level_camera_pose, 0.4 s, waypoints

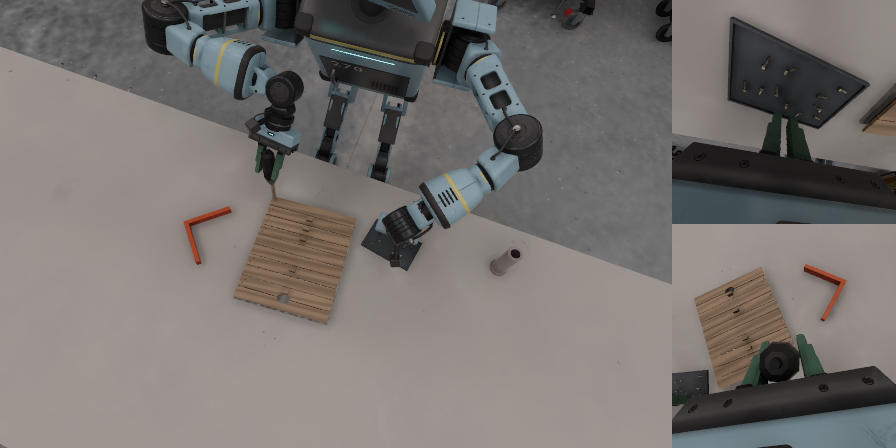R -133 856 551, -24 84 -49, -89 0 45, 35. L 215 1018 467, 13 93 36, -93 -1 36, 9. Base. Camera 1811, 4 90 43, 100 -5 0
R467714388476584451411500545035 L554754367513593536407499536009 B500500500

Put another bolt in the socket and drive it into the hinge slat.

R467714388475584451411500545000 L554755367513593536406500534010
